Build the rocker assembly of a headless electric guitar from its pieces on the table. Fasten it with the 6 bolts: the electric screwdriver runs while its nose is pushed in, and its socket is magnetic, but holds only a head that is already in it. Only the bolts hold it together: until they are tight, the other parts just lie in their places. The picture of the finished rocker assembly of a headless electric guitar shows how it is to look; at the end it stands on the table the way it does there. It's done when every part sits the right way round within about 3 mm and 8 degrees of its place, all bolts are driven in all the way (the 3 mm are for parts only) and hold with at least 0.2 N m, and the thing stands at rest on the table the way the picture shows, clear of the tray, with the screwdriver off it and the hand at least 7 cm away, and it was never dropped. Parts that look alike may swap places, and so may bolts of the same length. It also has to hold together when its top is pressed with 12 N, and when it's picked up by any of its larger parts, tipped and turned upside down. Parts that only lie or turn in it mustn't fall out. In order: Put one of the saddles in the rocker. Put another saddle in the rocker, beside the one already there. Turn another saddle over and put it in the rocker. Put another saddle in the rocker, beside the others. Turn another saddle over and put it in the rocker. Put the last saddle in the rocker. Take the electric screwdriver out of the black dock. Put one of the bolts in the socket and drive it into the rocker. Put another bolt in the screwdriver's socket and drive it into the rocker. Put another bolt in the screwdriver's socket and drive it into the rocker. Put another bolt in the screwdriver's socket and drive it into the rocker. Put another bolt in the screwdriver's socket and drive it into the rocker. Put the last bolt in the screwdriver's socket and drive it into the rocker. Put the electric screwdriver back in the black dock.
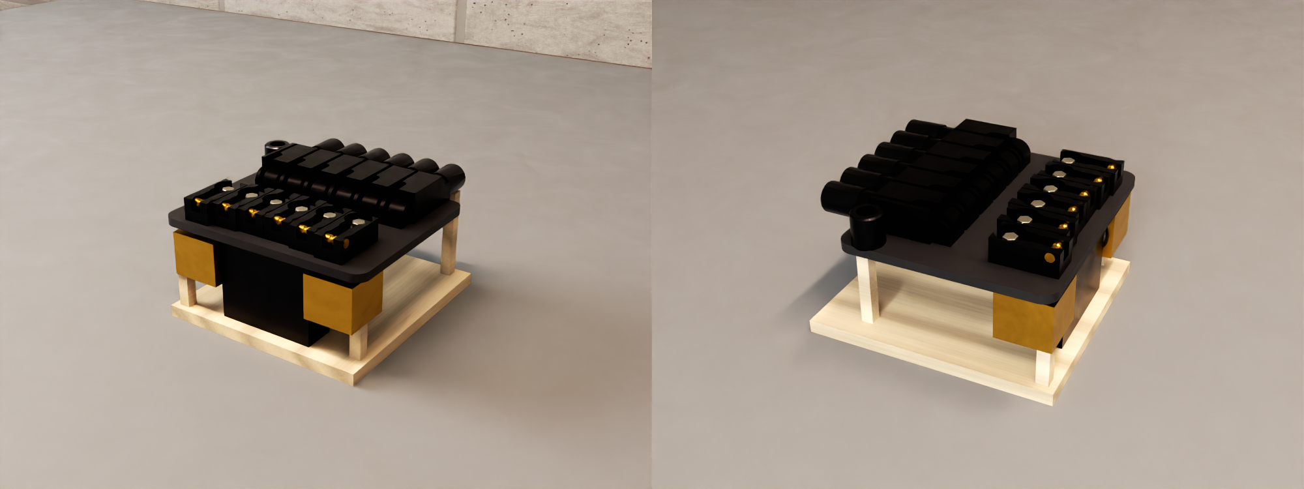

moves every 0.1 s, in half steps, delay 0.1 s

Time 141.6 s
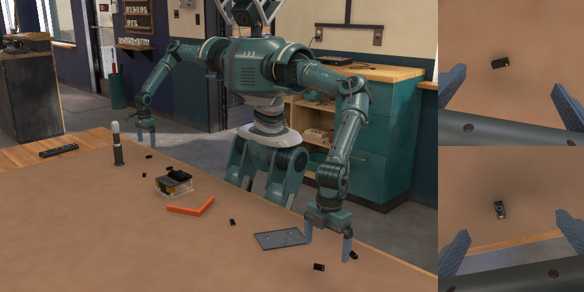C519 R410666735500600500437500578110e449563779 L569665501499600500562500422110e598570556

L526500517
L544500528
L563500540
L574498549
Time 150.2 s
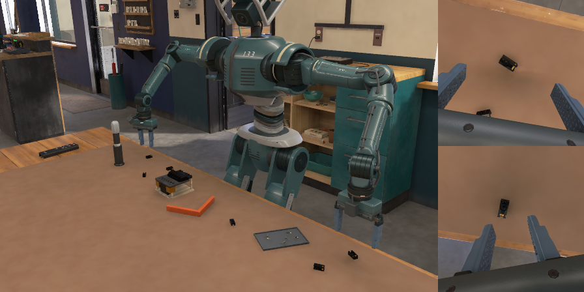C519 R411667734500600500408500540043e448563778 L593666517499600500562500422110e619565570

R503502497500464500500
R503504497500464500500
R503504497500464500500
R500502497500462500500
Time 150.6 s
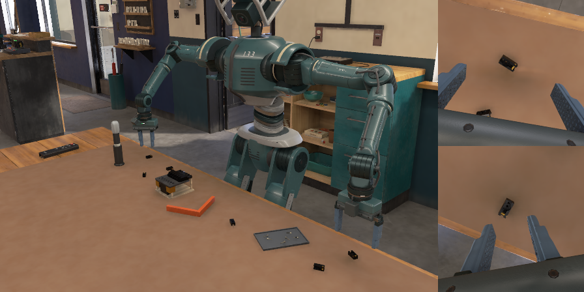C519 R411668733500600500401500514043e447563778 L593666517499600500562500422110e619565570

R500502497500462500500
R503504497500464500500
R503504497500464500500
R503504497500464500500
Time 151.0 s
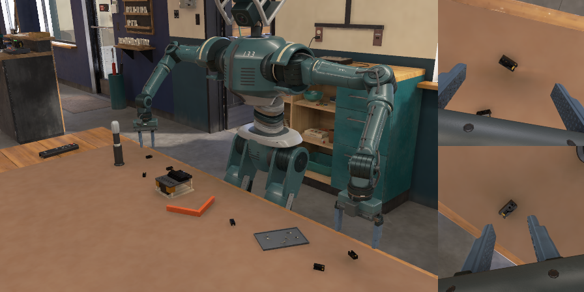C519 R412668732500600500401500486043e447564777 L593666517499600500562500422110e619565570

R503504497500464500500
R503504497500464500500
R502504496500464500500
R502504496500464500500
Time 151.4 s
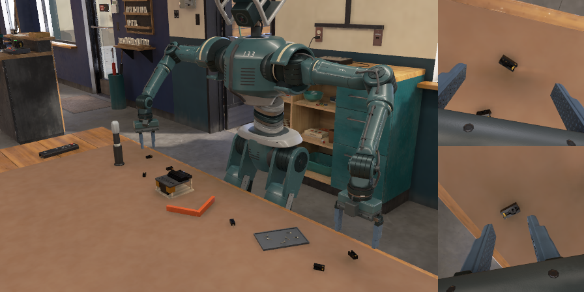C519 R412669732500600500408500460043e447564777 L593666517499600500562500422110e619565570

R503506497500470500500
R501512499500478500500
R500516500500484500500
R499516499
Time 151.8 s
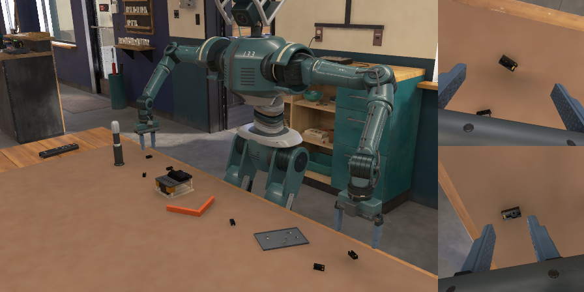C519 R413671731500600500419500441043e446565776 L593666517499600500562500422110e619565570

R499510501
hold
hold
hold
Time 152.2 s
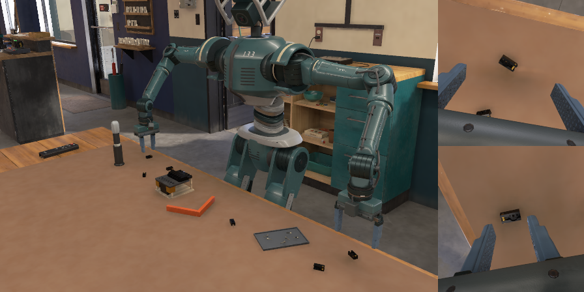C519 R413673732500600500421500438043e445566776 L593666517499600500562500422110e619565570

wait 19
R500502500
R500508500
R500514500
R500522500
R500528500
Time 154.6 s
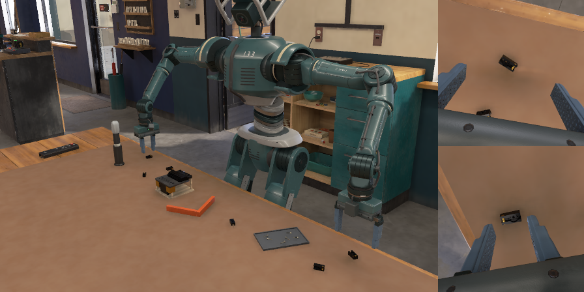C519 R413674731500600500421500438043e444566775 L593666517499600500562500422110e619565570

R500526500
R499520499
R497514500
R499508499
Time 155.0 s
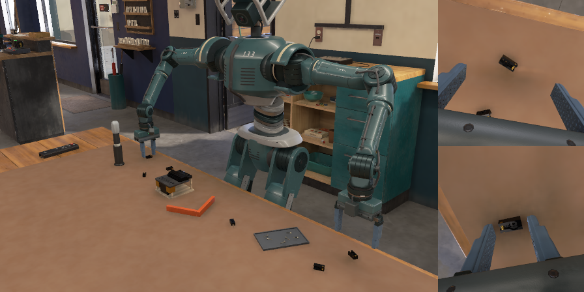C519 R412680731500600500421500438043e442569773 L593666517499600500562500422110e619565570

R499504499
hold
hold
R500500500500500500460
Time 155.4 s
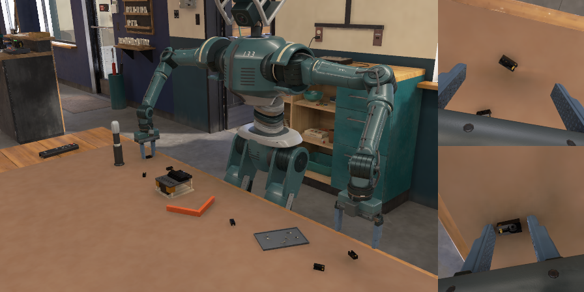C519 R412681731500600500421500438043e441570772 L593666517499600500562500422110e619565570

R500500500500500500460
R500500500500500500460
R500500500500500500467
hold
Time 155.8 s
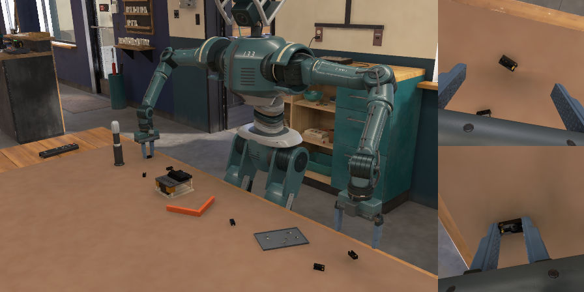C519 R412681731500600500421500438029e441570772 L593666517499600500562500422110e619565570

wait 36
L500500500500500500460
R500496500 L500500500500502500460
R500490500 L499502501500508500460
R501480499 L499504501500516500460
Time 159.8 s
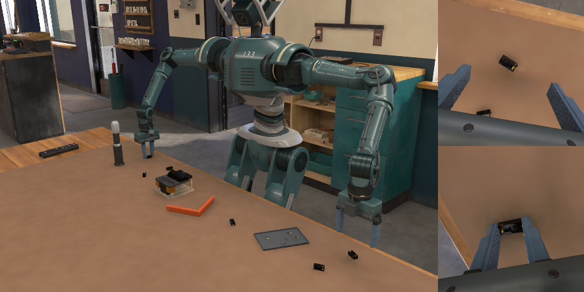C519 R412681731500600500421500438029e442569773 L593666517499600500562500422095e619565570

R502472496500504500500 L501506504500524500460
R503470489500510500500 L503510506500532500466
R505474479500520500500 L504514507500536500500
R510480469500528500500 L501518504500532500500
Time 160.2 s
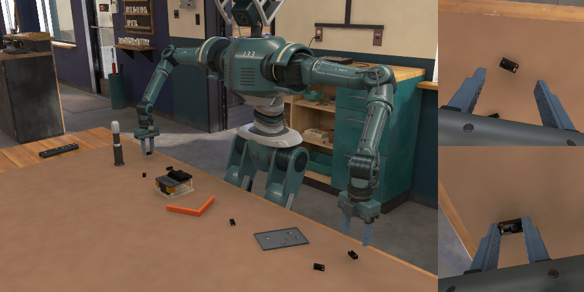C519 R413675730500600500419500441029e443567774 L594667518499600500548500412059e619565570

R512486462500534500500 L501520501500526500500
R513490458499538499500 L501520501500516500500
R513490458499538499500 L501518501
R512490457500538500500 L500510500500502500500
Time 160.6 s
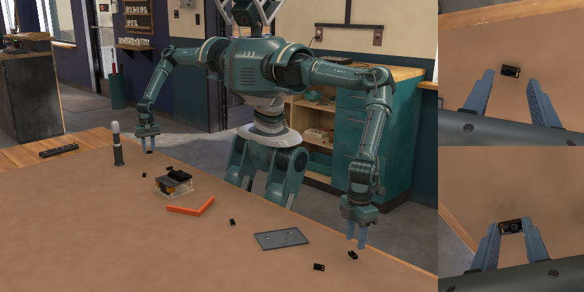C519 R415672723500600499408500462029e442568773 L594671519499600500531500405043e618566568

R512490457500538500500 L499504499
R514490455500540500500
R514488455500540500500
R514488455500538500500
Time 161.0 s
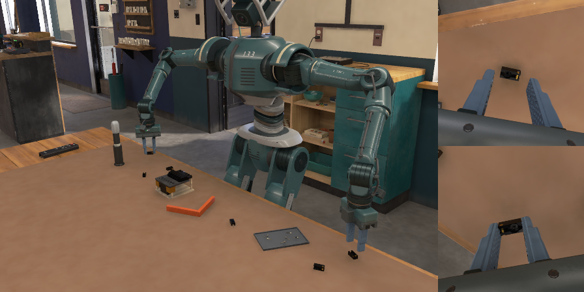C519 R417670714500600499401500489029e440570771 L594672518499600500530500404043e617566568

R516490456500538500500
R516490456500540500500
R516490456500540500500
R513490458500538500500
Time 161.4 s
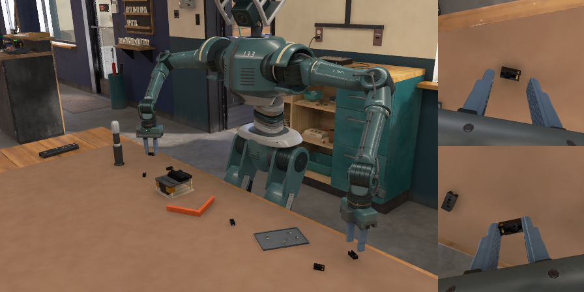C519 R421667704500600500402500518029e437573767 L594672518499600500530500405043e617566568

R513492458500538500500
R513494458500540500500e482510474
R516494458500540500500
R516492456500538500500
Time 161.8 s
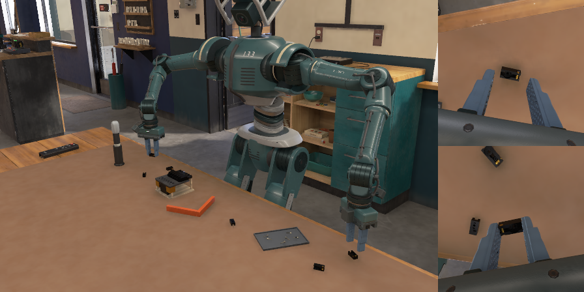C519 R424666695500600500411500545029e433576762 L594672518499600500530500405043e617566568

R515490454500538500500
R514488455500538500500
R513488458500540500500
R513490461500540500500
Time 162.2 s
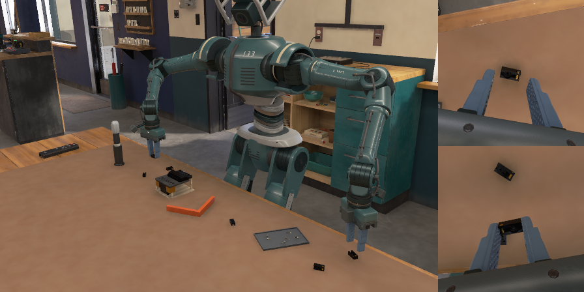C519 R427664686499600500427499568029e429579755 L594672518499600500530500405043e617566568

R513490461499538501500
R513490458499538501500
R515492457500540500500
R514492455500540500500
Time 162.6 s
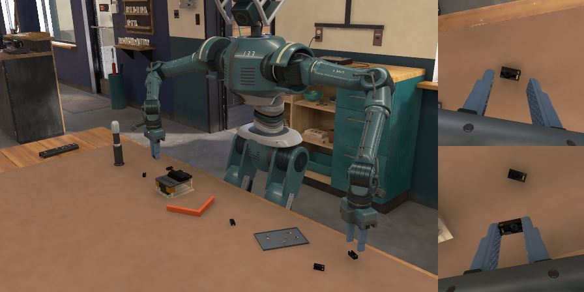C519 R429661677499600500449499586029e427583749 L594672518499600500530500405043e617566568

R512492457500538500500e486510461
R514492455499538499500
R515490454500540500500
R516490456500540500500
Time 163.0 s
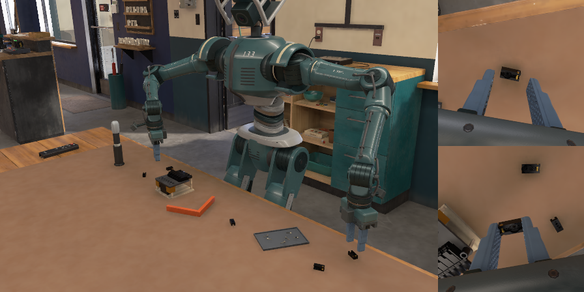C519 R432660668500600500476500597029e424586740 L594672518499600500530500405043e617566568

R513490458500538500500
R512492460500538500500
R515494460499538501500
R516492458499538501500
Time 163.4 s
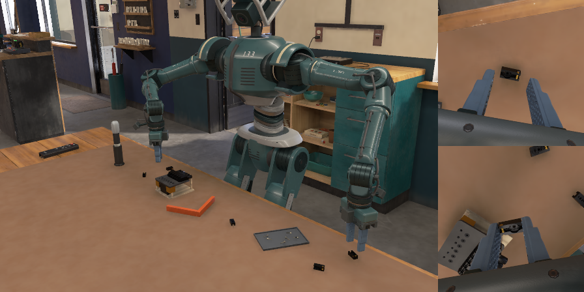C519 R435658659500600501505499600029e423589732 L594672518499600500530500405043e617566568

R515490460500540500500
R513490461500540500500
R513490461500538500500
R515490460500538500500e501506459
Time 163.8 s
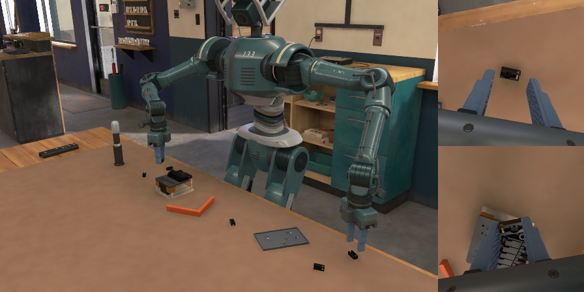C519 R438656651500600501533499594029e423593723 L594672518499600500530500405043e617566568

R515492457500538500500
R516492456500538500500
R516492456499540501500
R513494461499536501500
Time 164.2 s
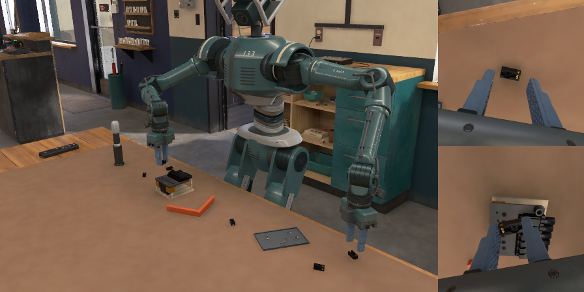C519 R442654642500600501558499581029e424595714 L594672518499600500530500405043e616566568

R510500467500530500500
R507508475500522500500
R505518485500514500500
R503522494
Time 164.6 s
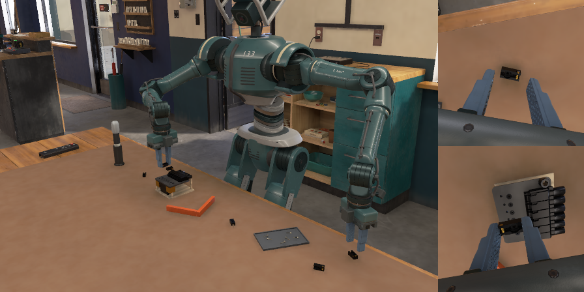C519 R444654635500600501575499566029e426597707 L594672518499600500530500405043e616566568

R501518499
R499510499
hold
hold
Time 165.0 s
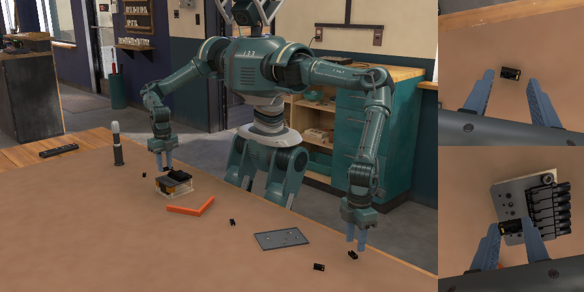C519 R444658634500600501577499564029e427599706 L594672518499600500530500405043e616566568

hold
R501500501500502500500
hold
R500500500
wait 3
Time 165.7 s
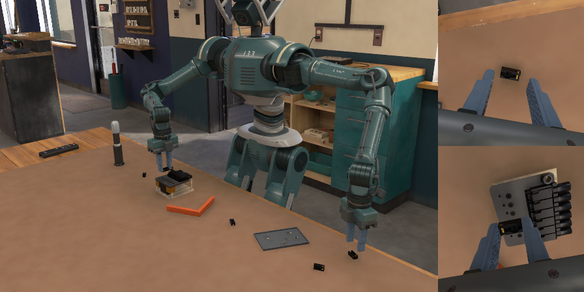C519 R444658634500600501577499564029e427599706 L594672518499600500530500405043e616566568

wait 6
R500502500
R500506500
R500512500
R500518500
R500522500e499502499
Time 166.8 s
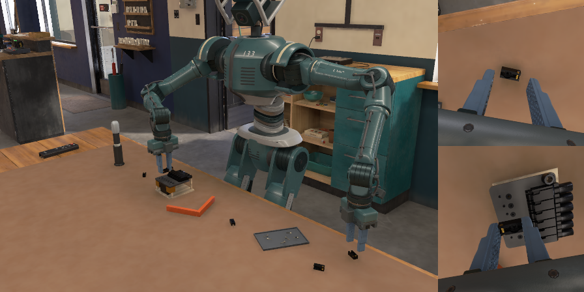C519 R444660634500600501577499564029e427600706 L594672518499600500530500405043e616566568

R500522497
R499516499
R500510500
hold
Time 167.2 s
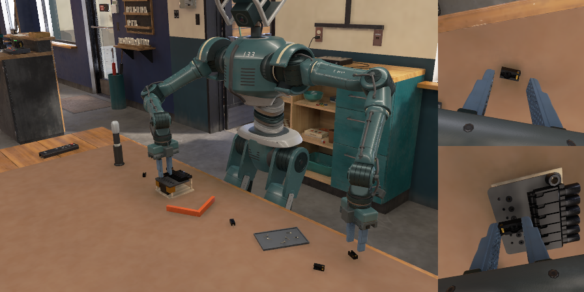C519 R444664633500600501577499564029e427601706 L594672518499600500530500405043e617566568

R500502500
hold
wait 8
R500502500
R499504499
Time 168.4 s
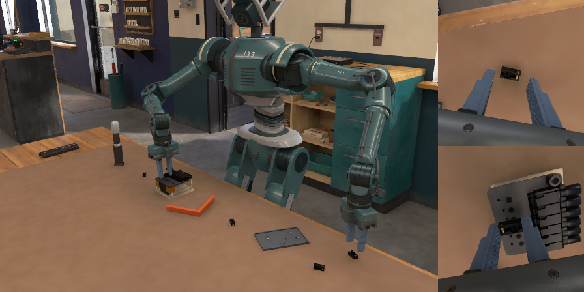C519 R444664633500600501577499564029e427601706 L594672518499600500530500405043e617566568

R499508499
R500510500
R500510500
R500510500
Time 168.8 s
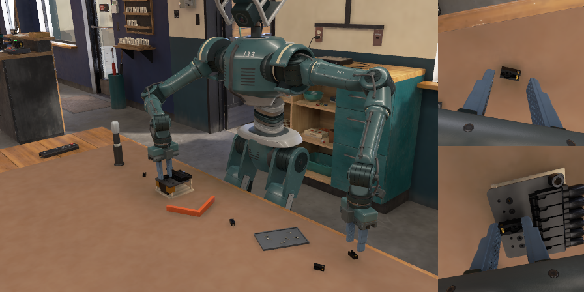C519 R444666633500600501577499564029e428602705 L594672518499600500530500405043e617566568

R500510500
R500510500
R500508500
R500508500
